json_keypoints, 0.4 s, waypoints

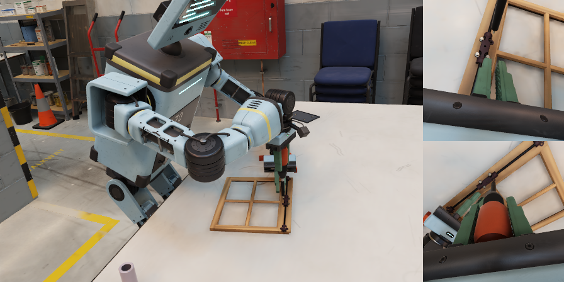R 486 -71 164, 0 1 -100, -21 -98 -1, 38. L 461 -15 33, 22 -79 -58, -96 -27 0, 8. Base. Camera 775 -1096 755, -41 81 -42, 91 41 -11
{"right": {"points": [486.4, -71.4, 284.1, 492.0, -42.3, 164.3, 480.1, -99.0, 164.0]}, "left": {"points": [435.3, 79.2, 101.7, 447.7, -19.2, 32.5, 475.1, -11.7, 32.6]}, "base": [0.0, 0.0, 0.000]}

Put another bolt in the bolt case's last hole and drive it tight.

{"right": {"points": [484.4, -72.2, 278.2, 486.2, -61.7, 158.2, 482.1, -81.3, 158.1]}, "left": {"points": [434.4, 78.8, 96.9, 446.3, -19.4, 27.6, 474.5, -11.7, 27.6]}, "base": [-0.2, 0.0, 0.000]}
